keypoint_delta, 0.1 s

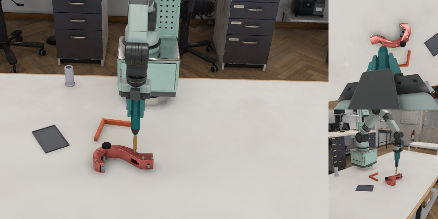R -53 867 1262, 0 100 0, -100 0 4, 32. Camera 1091, 3 56 83, 100 -5 0

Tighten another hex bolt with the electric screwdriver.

R500503500468500501532500499
